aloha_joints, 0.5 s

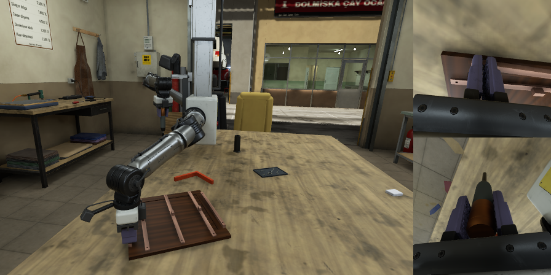R joints 121 -13 -77 105 120 -99 -1, 221 141 1021, 10 -18 -98, -85 -53 1, 30. L joints 44 100 -77 42 119 -75 138, 150 900 792, 0 1 -100, 32 -95 0, 5. Torso joints 144. Base. Camera -82 1468 1235, 4 -97 -25, -100 -4 2
[0.773, 1.748, -1.337, 0.737, 2.081, -1.306, 2.404, 0.05, 2.106, -0.218, -1.345, 1.839, 2.098, -1.723, -0.023, 0.32, 0.144, 0.000, 0.000, 0.000]

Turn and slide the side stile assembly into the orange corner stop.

[0.779, 1.876, -1.433, 0.985, 2.132, -1.206, 2.486, 0.00, 2.107, -0.216, -1.343, 1.843, 2.101, -1.724, -0.021, 0.00, 0.144, 0.000, 0.000, 0.000]
